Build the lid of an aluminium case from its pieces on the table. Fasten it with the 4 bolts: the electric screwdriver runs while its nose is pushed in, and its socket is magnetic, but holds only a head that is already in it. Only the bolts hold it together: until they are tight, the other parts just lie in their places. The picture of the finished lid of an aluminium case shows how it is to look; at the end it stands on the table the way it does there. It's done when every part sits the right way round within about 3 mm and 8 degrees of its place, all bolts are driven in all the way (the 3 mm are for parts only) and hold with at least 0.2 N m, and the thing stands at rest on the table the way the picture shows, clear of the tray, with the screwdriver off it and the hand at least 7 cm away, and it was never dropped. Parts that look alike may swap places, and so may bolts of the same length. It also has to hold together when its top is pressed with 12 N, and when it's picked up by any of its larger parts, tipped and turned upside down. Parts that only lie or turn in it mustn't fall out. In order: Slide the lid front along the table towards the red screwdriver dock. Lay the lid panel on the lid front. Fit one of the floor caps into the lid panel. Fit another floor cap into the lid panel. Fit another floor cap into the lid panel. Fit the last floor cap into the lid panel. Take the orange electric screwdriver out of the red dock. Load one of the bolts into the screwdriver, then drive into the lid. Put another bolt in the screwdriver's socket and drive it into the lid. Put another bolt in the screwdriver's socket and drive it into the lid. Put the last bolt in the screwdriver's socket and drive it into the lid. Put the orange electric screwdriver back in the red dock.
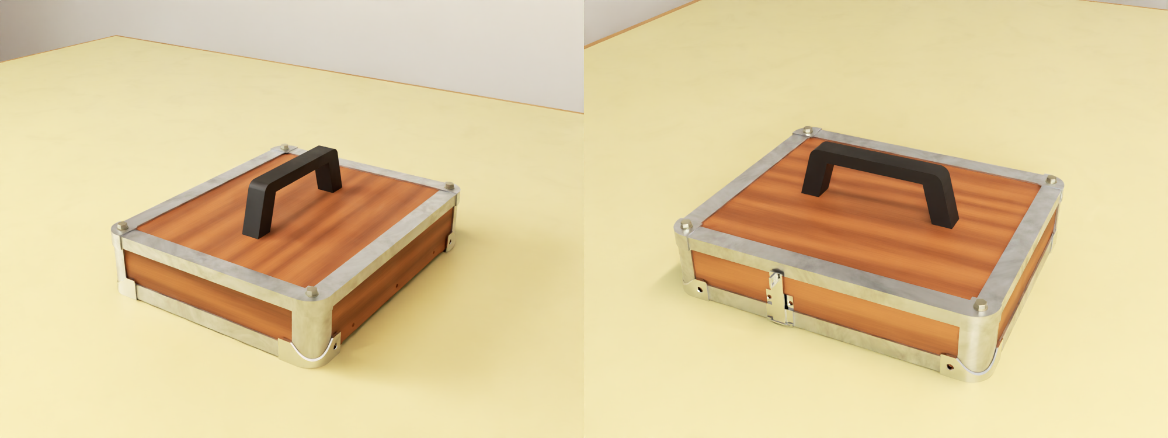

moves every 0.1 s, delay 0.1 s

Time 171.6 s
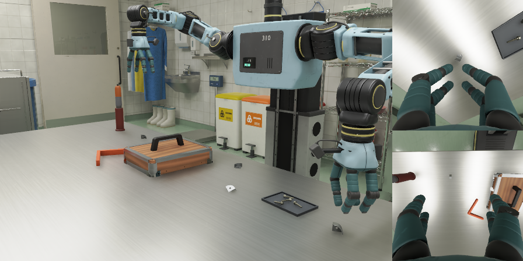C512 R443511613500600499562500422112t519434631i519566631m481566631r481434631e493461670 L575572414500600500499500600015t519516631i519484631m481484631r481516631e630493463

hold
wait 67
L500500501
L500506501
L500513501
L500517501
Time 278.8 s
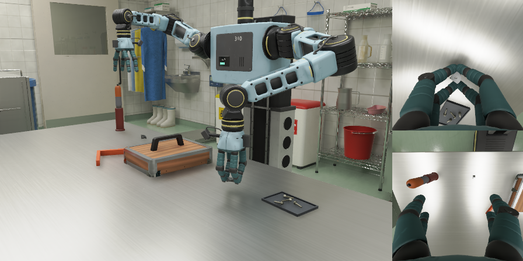C512 R422511641500600499563499422112t519434631i519566631m481566631r481434631e472460698 L521579475499600500550501586000t519504631i519493631m481495631r481505631e593498486

hold
hold
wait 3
Li500502499
hold
hold
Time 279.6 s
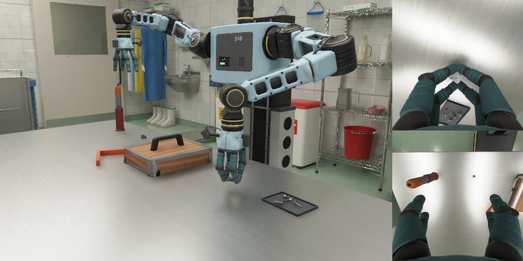C512 R422511641500600499563499422112t519434631i519566631m481566631r481434631e472460698 L521579474499600500550501586000t519504631i519493631m481495631r481505631e593498486

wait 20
L499497505
L497494511500499500500
L494490520500498500500
L492487528500497500500
L489484535500497500500
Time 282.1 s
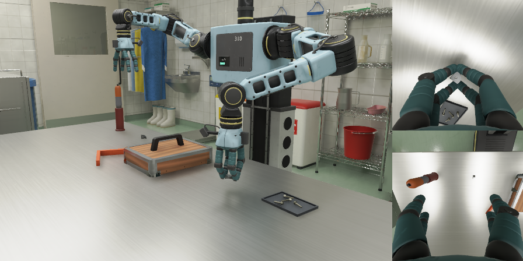C512 R422511641500600499563500422112t519434631i519566631m481566631r481434631e472460698 L520577477499600500549501587000t519504631i519493631m481495631r481505631e593497486

L487482539500496500500
L485481542501496500500
L483481543501495500500
L482482544501495500500e477498497
L482484546500495500500
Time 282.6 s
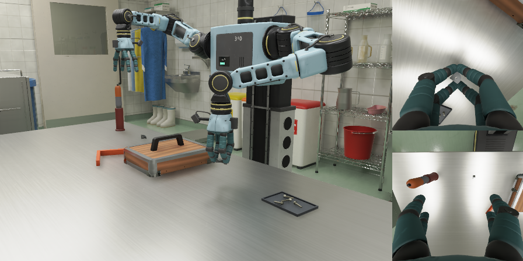C512 R422511641500600499563500422112t519434631i519566631m481566631r481434631e472461698 L513569496499600500543501590000t519504631i519493631m481495631r481505631e587497485

L483485546500495500500
L485486547500495500500
L486487546501495500500
L485488546501496500500
L484488547501496500500
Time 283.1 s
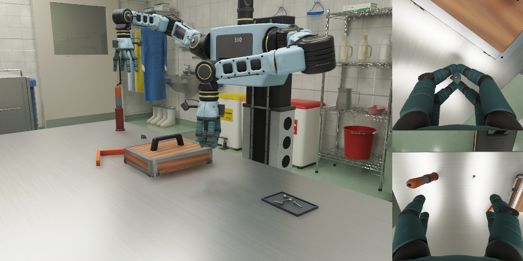C512 R422511641500600499563500422112t519434631i519566631m481566631r481434631e472461698 L506563515499600499536501593000t519504631i519493631m481495631r481505631e575497485

L484487549500496500500
L484489549500495500500
L484491549501495500500
L484493548501495500500
L484494547501496501500
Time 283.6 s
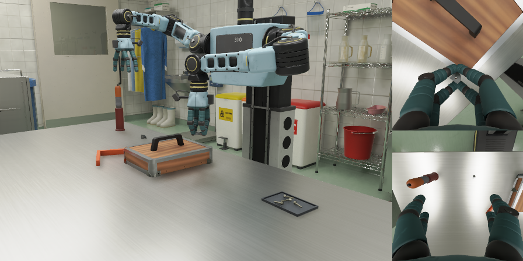C512 R422511641500600499563500422112t519434631i519566631m481566631r481434631e472461698 L500559534500600499531501595000t519504631i519493631m481495631r481505631e561498488

L485494547500496501500
L485493548500496501500
L485494548500495500500
L484497547501495500500
L485499544501496501500
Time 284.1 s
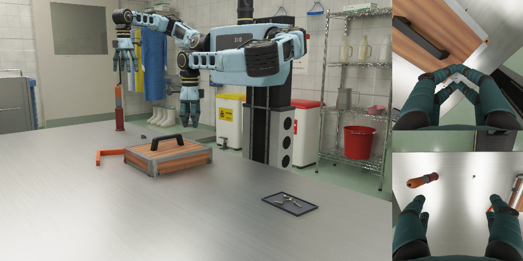C512 R422511641500600499563500422112t519434631i519566631m481566631r481434631e472461698 L492556557500600499523501597000t519504631i519493631m481495631r481505631e540500500

L487500540501496501500
L489500533
L492499527500497501500
L495499518
L498499510
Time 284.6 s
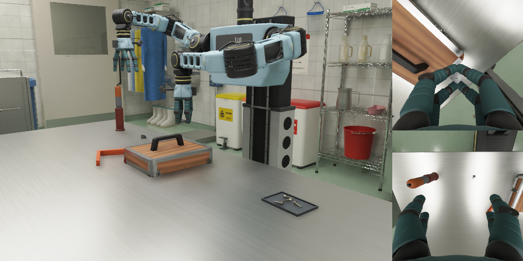C512 R422511641500600499563500422112t519434631i519566631m481566631r481434631e472461698 L486556572500600500518500598000t519504631i519493631m481495631r481505631e530501510

hold
hold
hold
hold
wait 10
L500503500
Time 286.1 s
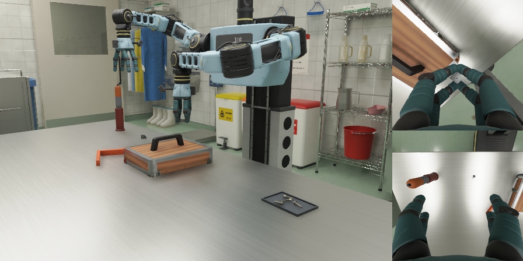C512 R422511641500600499563499422112t519434631i519566631m481566631r481434631e472461698 L486556574499600500518500598000t519504631i519493631m481495631r481505631e529501511

L498511500
L497518501500501500500
L495522502
L496522502
L497519502501501500500
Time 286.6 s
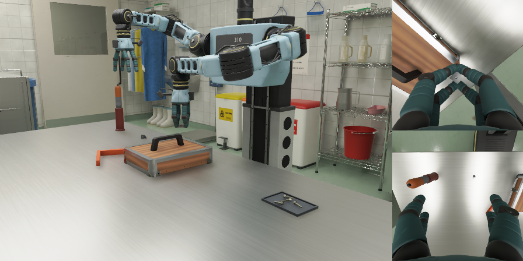C512 R422511641500600499563499422112t519434631i519566631m481566631r481434631e472461698 L484563574499600500519501598000t519504631i519493631m481495631r481505631e529504512

L499516501
L500513501
L500510501
L501508501
L502506500
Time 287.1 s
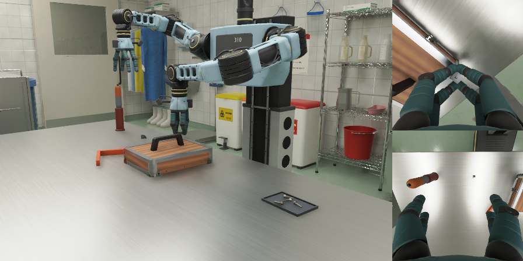C512 R422511641500600499563499422112t519434631i519566631m481566631r481434631e472461698 L483569575500600500520500598000t519504631i519493631m481495631r481505631e529506513

L502505500
hold
L501502500
hold
hold
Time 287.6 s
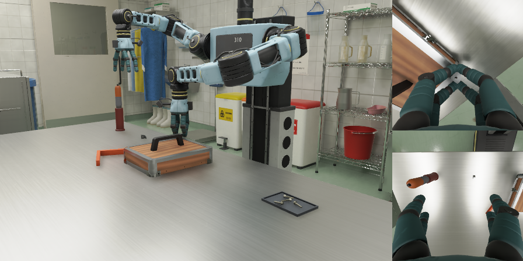C512 R422511641500600499563499422112t519434631i519566631m481566631r481434631e472461698 L483571575500600500520500598000t519504631i519493631m481495631r481505631e529507513

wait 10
Lr500499499
Li500501500m500501500r500499500
Lt500501500i500499500m500499500r500501500
Lt500503500i500497500m500497500r500502500
Lt500505500i500495500m500495500r500504500
Lt500512500i500489500m500488500r500512500
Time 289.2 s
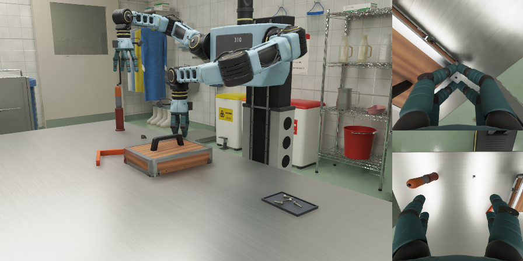C512 R422511641500600499563499422112t519434631i519566631m481566631r481434631e472461698 L483571575500600500520500598000t519507631i519491631m481493631r481507631e529507513

Lt500522500i500478500m500478500r500523500
Lt500523500i500479500m500477500r500524500
hold
hold
hold
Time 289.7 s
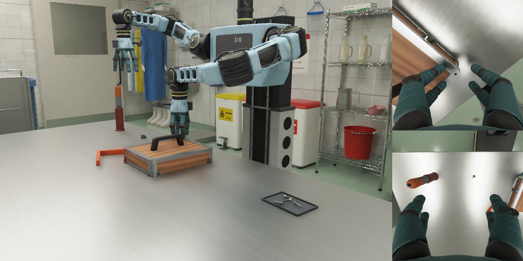C512 R422511641500600499563499422112t519434631i519566631m481566631r481434631e472461698 L483571575500600500520500598048t519533631i519468631m481468631r481532631e529507513

hold
hold
L498500500496500501500
L493501500491500502500
L488502500486500503500
L486502501483500503500
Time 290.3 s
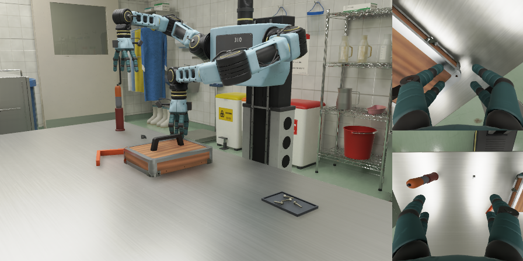C512 R422511641500600499563500422112t519434631i519566631m481566631r481434631e472461698 L481571574498600492519508598050t519533631i519467631m481467631r481533631e526506517

L488502499485500502500
L494503496
L498503493496501501500
L501502493
L501500494
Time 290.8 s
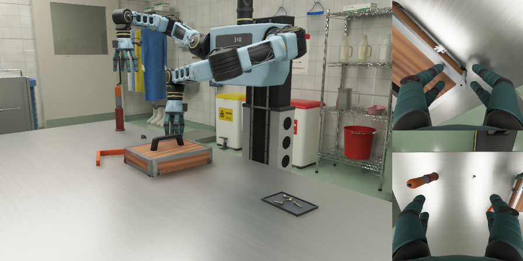C512 R422511641500600499563499422112t519434631i519566631m481566631r481434631e472461698 L478572573496598479520521596050t519533631i519467631m481467631r481533631e522504522

L501499495
L500499495
L501499496
L501499498
L502499502
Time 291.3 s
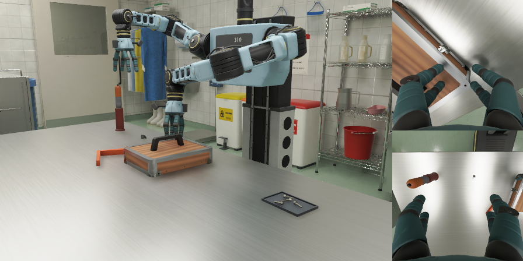C512 R422511641500600499563499422112t519434631i519566631m481566631r481434631e472461698 L477572571496598479520521596050t519533631i519467631m481467631r481533631e523504521

L502498506
L503496507
L503492506
L503487503
L502488501
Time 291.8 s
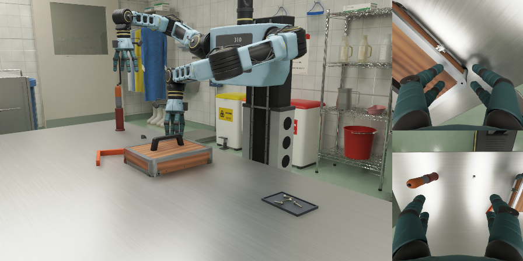C512 R422511641500600499563499422112t519434631i519566631m481566631r481434631e472461698 L478570573496598479520521596050t519533631i519467631m481467631r481533631e522503522

L502492500
hold
hold
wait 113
R504505498500499500500t500512500i500488500m500488500r500512500 L501495499
R507515494500497500500 L500487499
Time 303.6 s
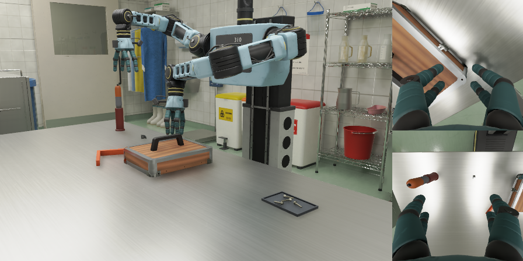C512 R422511641500600499563499422112t519434631i519566631m481566631r481434631e472461698 L478568573496598479520521596050t519533631i519467631m481467631r481533631e522502522

R511528489500495500500t500511500i500489500m500489500r500511500 L501479496
R513540484500493500500t500510499i500490499m500490499r500510499 L504476491
R515550481500492500500t500511500i500490500m500490500r500510500 L510476480
R516555480500491500500t500511500i500489500m500489500r500511500 L517477466
R517559480499490500500t500512500i500489500m500489500r500511500 L521477453
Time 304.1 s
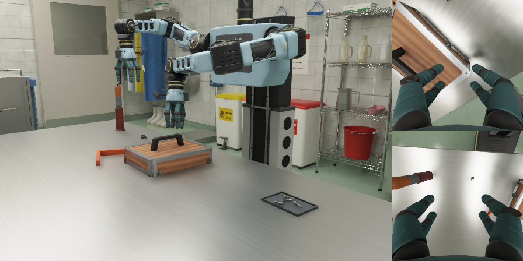C512 R426526635500600500569500428076t519455631i519547631m481547631r481453631e468466697 L480559569495598479520521596050t519533631i519467631m481467631r481533631e525498515

R517560480499490501500t500511500i500489500m500489500r500511500 L524478444
R518561481499490501500t500512500i500489500m500489500r500511500 L524479442
R518560480499490501500t500512500i500488500m500488500r500512500 L524479442
R518559481499490501500t500512500i500488500m500488500r500512500 L525480443499499499500
R518557481500490501500t500513500i500488500m500488500r500512500 L525482443
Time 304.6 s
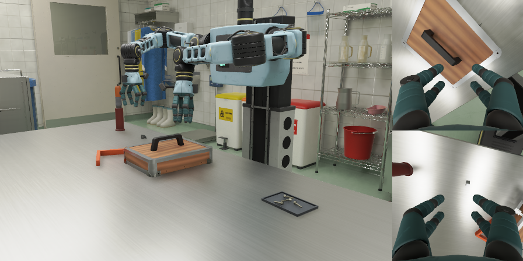C512 R433552627500600499579499439042t519473631i519531632m481531632r481469632e461483695 L489550546495598480520521596050t519533631i519467631m481467631r481533631e542492497

R516551484500492501500t500506500i500487500m500487500r500513500 L525486441
R514541486500493501500t500505500i500494500m500494500r500506500 L526490439
R510528490i500494500m500494500r500506500 L527494438
R506515494t500507498i500491497m500491497r500509497 L527497438
R503505498500499500500t500513495i500481492m500481492r500519492 L527498440
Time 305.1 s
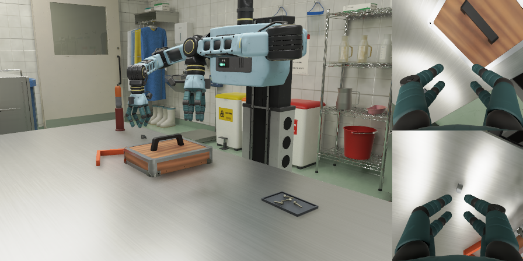C512 R438570621500600499585499447020t519483631i519519632m481519632r481481632e460502693 L498545523495598479519521596050t519533631i519467631m481467631r481533631e561489488

Rt500499500i500499500m500499500r500501500 L526498441
Rt500495502i500505502m500505502r500495502 L526498442
R500499500 L526499442
L526500442
L526502441
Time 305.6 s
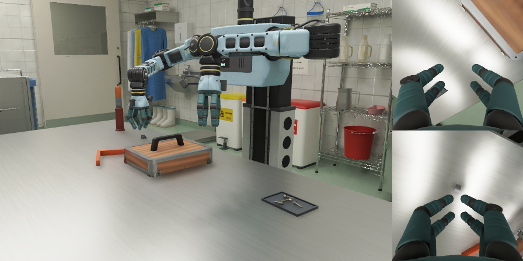C512 R438572620500600499585499448014t519484631i519515631m481515631r481485631e460504692 L509545495496598479519521596050t519533631i519467631m481467631r481533631e587489485

L524502447
L520501456
L514500471
R501500501 L508500485
hold
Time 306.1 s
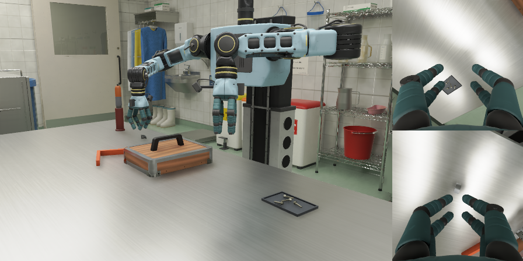C512 R438572620500600499585499448015t519484631i519516631m481516631r481484631e460504692 L517546475496598479519521596050t519533631i519467631m481467631r481533631e596489486

L501500499
hold
hold
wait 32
R501503502
R503510505
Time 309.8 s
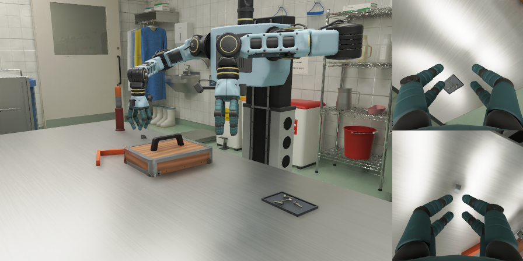C512 R438572620500600499585499448015t519484631i519516631m481516631r481484631e460504692 L518546475496598479519522596050t519533631i519467631m481467631r481533631e596489486

R504516506500499501500
R504517506
R503516504
R502514502
R502512500
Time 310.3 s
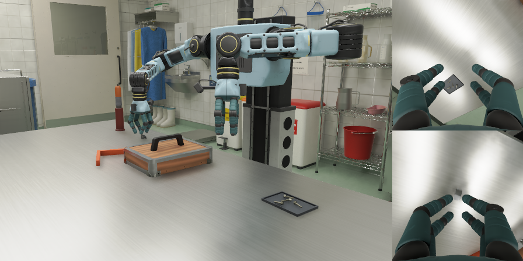C512 R439578622500600499586500449015t519484631i519516631m481516631r481484631e461504693 L518546475496598479519522596050t519533631i519467631m481467631r481533631e596489486

R501512500
R502510499
R502506498
R502502496
R502500495
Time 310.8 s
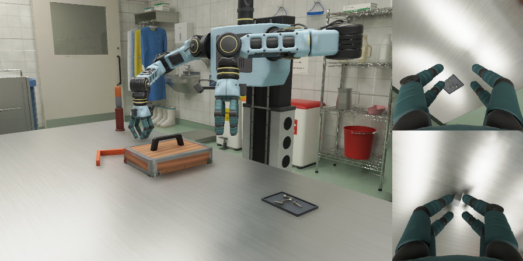C512 R440582622500600499586500449015t519484631i519516631m481516631r481484631e462508692 L518546475496598479519522596050t519533631i519467631m481467631r481533631e596489486

R503499494
R503499495
R503497496
R502494499
R502492502
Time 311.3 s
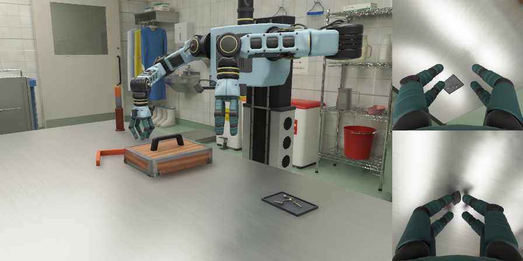C512 R441582619500600499586500449015t519484631i519516631m481516631r481484631e462511691 L518546474496598479519522596050t519533631i519467631m481467631r481533631e596489486

R501491505
R501492508
R502495511
R503498511
hold
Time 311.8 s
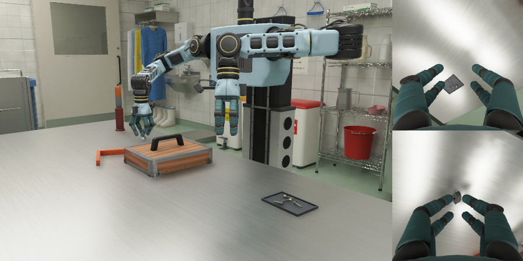C512 R441579621499600499586500449016t519484631i519516631m481516631r481484631e461506693 L518546474496598479519522596050t519533631i519467631m481467631r481533631e596489486

R501500504
hold
hold
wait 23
R502501501
R503504500
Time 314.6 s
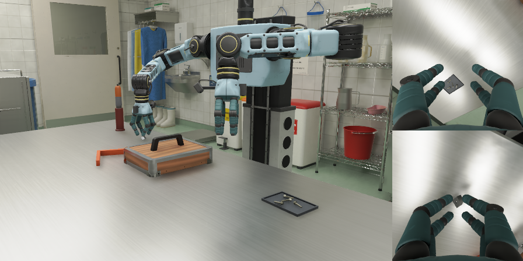C512 R441579623500600499586500449016t519484631i519516631m481516631r481484631e461503694 L518546475496598479519522596050t519533631i519467631m481467631r481533631e596489486

R503507500500501500500
R503509500
R503509500
R503507499
R505504498
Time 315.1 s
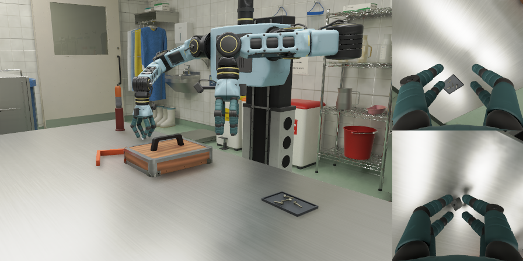C512 R442583623500600499585500448016t519484631i519516631m481516631r481484631e462506693 L518546475496598479519522596050t519533631i519467631m481467631r481533631e596489486

R506501497
R508499496
R508498497
R506499498
R503500500
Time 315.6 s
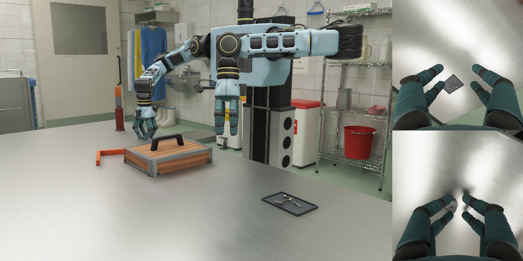C512 R444583621499600499586500448016t519484631i519516631m481516631r481484631e462507693 L518546475496598479519522596050t519533631i519467631m481467631r481533631e596489486

R498500502
R494500505
R493501505
R496502504
hold
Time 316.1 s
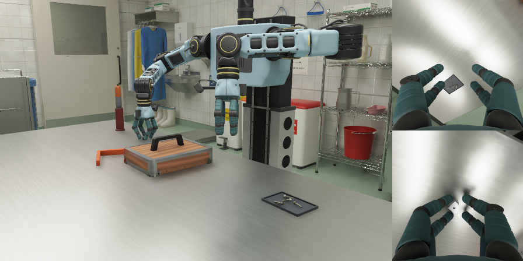C512 R443583622500600499585500448016t519484631i519516631m481516631r481484631e462506693 L518546475496598479519522596050t519533631i519467631m481467631r481533631e596489486

hold
hold
Rt500506500i500495500m500495500r500505500
hold
Rt500506500i500495500m500495500r500505500
Rt500506500i500495500m500495500r500505500
